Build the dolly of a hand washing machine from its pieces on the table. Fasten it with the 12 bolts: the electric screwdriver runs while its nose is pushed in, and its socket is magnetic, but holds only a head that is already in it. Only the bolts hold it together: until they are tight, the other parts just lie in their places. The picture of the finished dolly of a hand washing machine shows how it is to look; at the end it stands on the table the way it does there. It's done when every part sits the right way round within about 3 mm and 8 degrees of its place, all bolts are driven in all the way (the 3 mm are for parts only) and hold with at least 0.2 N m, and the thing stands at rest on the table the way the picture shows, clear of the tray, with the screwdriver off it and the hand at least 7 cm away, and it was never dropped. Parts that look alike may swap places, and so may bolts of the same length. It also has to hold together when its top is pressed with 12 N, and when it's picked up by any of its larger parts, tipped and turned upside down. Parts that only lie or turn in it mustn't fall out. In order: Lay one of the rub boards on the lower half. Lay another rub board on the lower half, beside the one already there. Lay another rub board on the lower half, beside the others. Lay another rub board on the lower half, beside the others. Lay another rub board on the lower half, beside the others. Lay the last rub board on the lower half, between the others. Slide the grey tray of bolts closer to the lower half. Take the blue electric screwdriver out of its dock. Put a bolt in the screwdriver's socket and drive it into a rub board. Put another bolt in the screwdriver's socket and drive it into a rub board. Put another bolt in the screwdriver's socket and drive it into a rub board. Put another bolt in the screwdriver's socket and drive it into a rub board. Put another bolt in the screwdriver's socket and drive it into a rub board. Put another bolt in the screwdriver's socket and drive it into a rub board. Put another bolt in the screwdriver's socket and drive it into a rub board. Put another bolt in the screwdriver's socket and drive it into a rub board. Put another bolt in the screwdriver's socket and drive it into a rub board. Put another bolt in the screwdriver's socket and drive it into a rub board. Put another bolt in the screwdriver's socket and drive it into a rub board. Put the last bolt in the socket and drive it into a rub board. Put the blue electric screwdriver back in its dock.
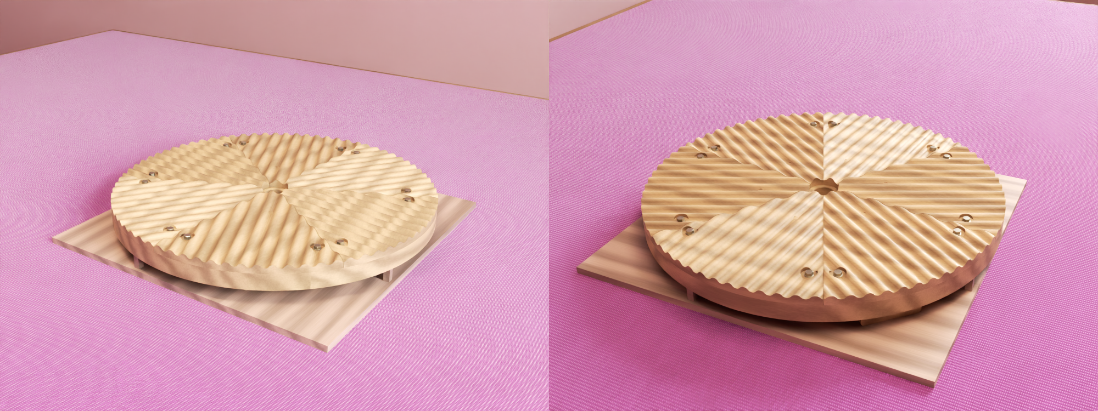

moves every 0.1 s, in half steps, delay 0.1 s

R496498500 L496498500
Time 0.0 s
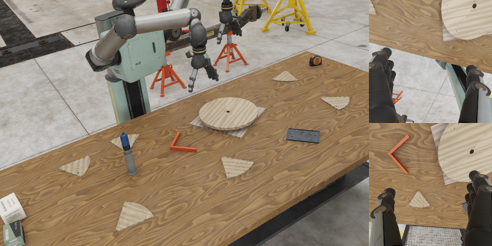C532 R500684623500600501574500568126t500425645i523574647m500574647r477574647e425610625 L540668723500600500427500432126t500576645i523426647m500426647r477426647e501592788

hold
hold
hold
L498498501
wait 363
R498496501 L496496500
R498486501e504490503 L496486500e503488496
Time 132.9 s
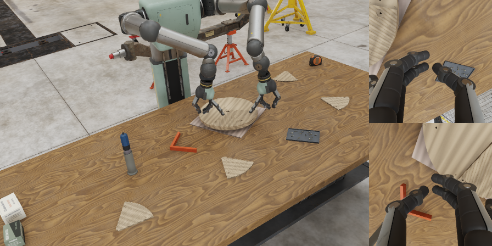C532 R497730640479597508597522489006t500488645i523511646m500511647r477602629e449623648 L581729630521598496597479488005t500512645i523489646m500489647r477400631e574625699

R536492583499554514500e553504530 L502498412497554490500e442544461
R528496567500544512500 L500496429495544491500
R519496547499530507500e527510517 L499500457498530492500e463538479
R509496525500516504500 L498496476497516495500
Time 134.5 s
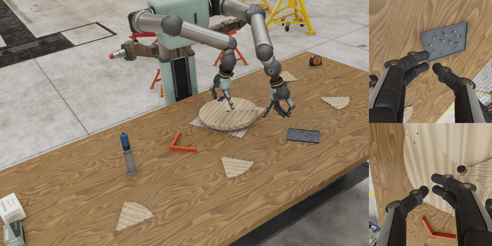C532 R520729666473594519577533446006t500488645i523511646m500511647r477602629e472624660 L596729612524596483578471445005t500512645i523489646m500489647r477400631e572635694

B500554495
B500559495
B499562495
B499566494
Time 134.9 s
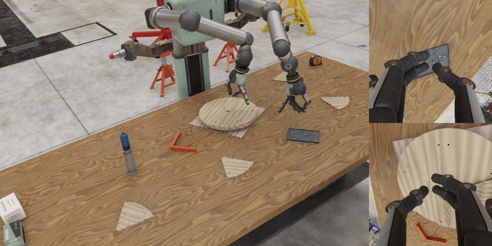C532 R541729674474594519577533445006t500488645i523511646m500511647r477602629e492624668 L617729620524596483578471444005t500512645i523489646m500489647r477400631e593635702

B499568494
B500568495
B500569495
B499567495
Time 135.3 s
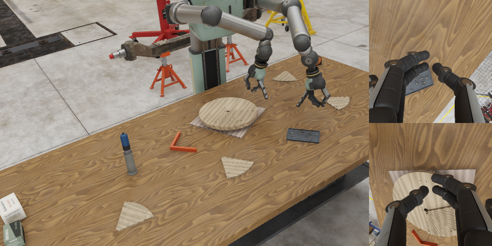C532 R568728684474594520576533443006t500488645i523511646m500511647r477602629e518624678 L642729628523596482577471443005t500512645i523489646m500489647r477400631e619635710

B499564495
B500561495
B500557495
B499553495
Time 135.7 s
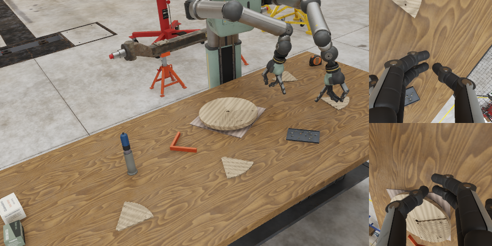C532 R592728693474594520575533442006t500488645i523511646m500511647r477602629e543624688 L666729635523596482576471442005t500512645i523489646m500489647r477400631e645635718

B499547496
B500541497
B500535497
B499526497
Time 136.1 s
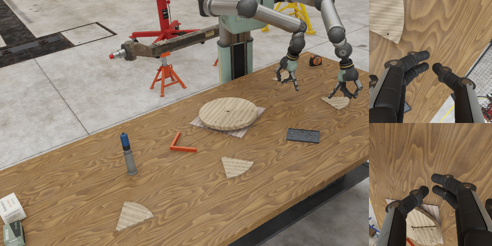C532 R610728698474594520574533441006t500488645i523511646m500511647r477602629e562624695 L683729640523596482575471441005t500512645i523489646m500489647r477400631e664635723

B499518498
B500511499
hold
hold
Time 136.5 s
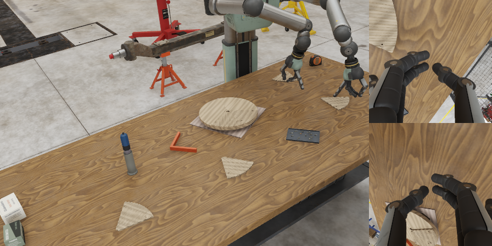C532 R616728700474594521574533441006t500488645i523511646m500511647r477602629e569624697 L688729642523596482575471441005t500512645i523489646m500489647r477400631e671635726

B500501500
B500503500
B500504500
B500505500
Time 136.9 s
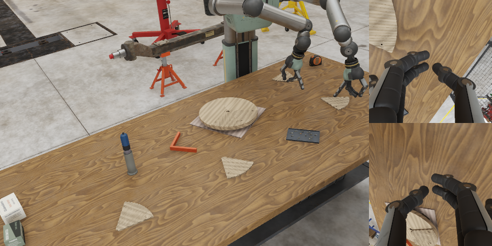C532 R616729700475594521574533441006t500488645i523511646m500511647r477602629e570624698 L689729642523596482575471440005t500512645i523489646m500489647r477400631e672635726

B500505499
B500506499
B500507500
B500508500
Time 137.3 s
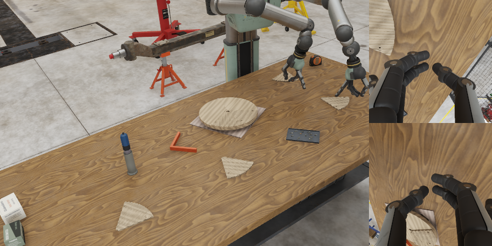C532 R619729701475594521574533441006t500488645i523511646m500511647r477602629e572624698 L691729642523596482575471440005t500512645i523489646m500489647r477400631e674635726

B500508499
B500509499
B500509499
B500509499
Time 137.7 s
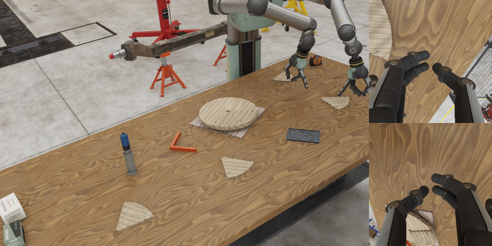C532 R622729702475594521573533441006t500488645i523511646m500511647r477602629e576624699 L694729643523596482575471440005t500512645i523489646m500489647r477400631e678635727

B499510499
B499511499
B500511499
B500511499
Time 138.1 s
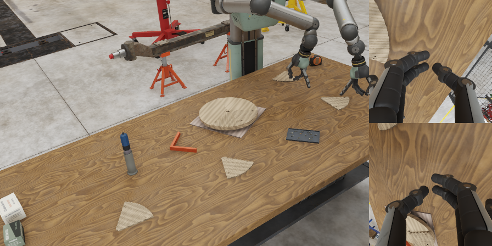C532 R626729703475594521573533440006t500488645i523511646m500511647r477602629e579624701 L698729645523596482574471440005t500512645i523489646m500489647r477400631e681635728

B500511499
B500510499
B500510500
B500510500
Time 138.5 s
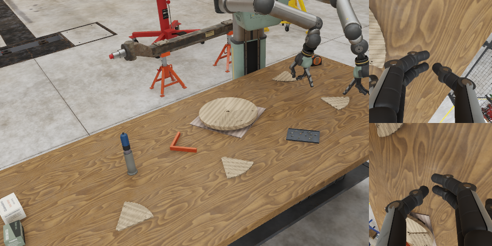C532 R630729705475594521573533440006t500488645i523511646m500511647r477602629e583624702 L702729645523596482574471440005t500512645i523489646m500489647r477400631e686635729

B500510499
B500510499
B500510499
B500508499
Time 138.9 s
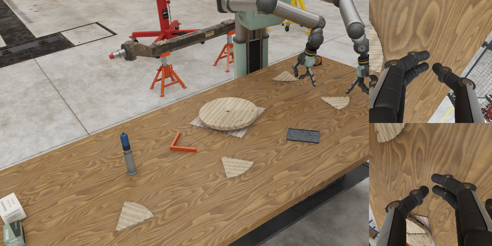C532 R634729706475594521573533440006t500488645i523511646m500511647r477602629e588624704 L706729647523596481574471440005t500512645i523489646m500489647r477400631e690635731

B500507499
B500507500
B500507500
B500506499
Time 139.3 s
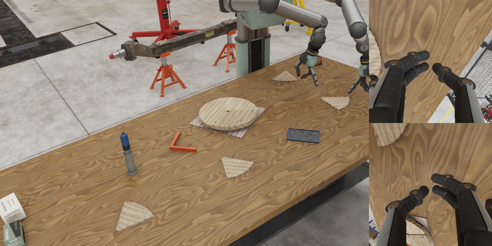C532 R637729707475594521573533440006t500488645i523511646m500511647r477602629e591624704 L708729647523596481574471440005t500512645i523489646m500489647r477400631e693635731

B500505499
B499504500
B499503500
hold
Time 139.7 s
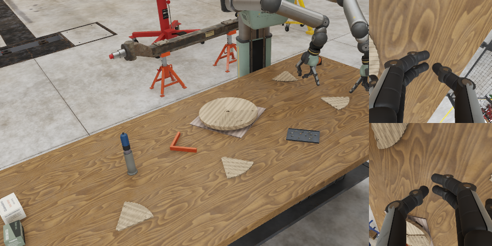C532 R639729707475594521573533440006t500488645i523511646m500511647r477602629e593624705 L710730648522596481574471439005t500512645i523489646m500489647r477400631e695635732

B500501500
hold
hold
hold
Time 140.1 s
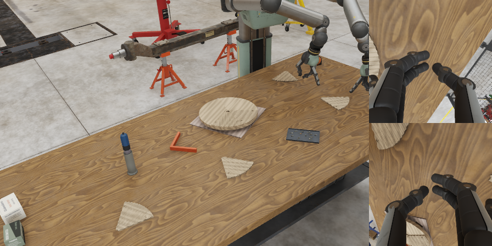C532 R639729707475594521573533440006t500488645i523511646m500511647r477602629e593624706 L711729648522596481574471439005t500512645i523489646m500489647r477400631e695635732

hold
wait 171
R499510503 L500508504
R502526504 L503524505e492534498
R506546506 L508546510
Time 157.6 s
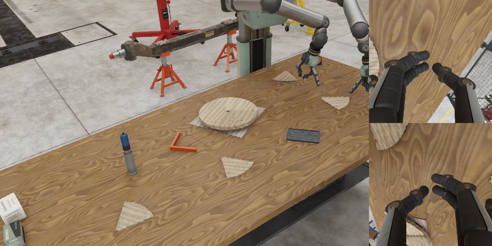C532 R640730708475594521573533440006t500488645i523511646m500511647r477602629e593625706 L711731648523596481574471439005t500512645i523489646m500489647r477400631e695635732

R509560504 L513562511
R507558505 L512558509
R505546504 L507546508
R503532501 L501528506
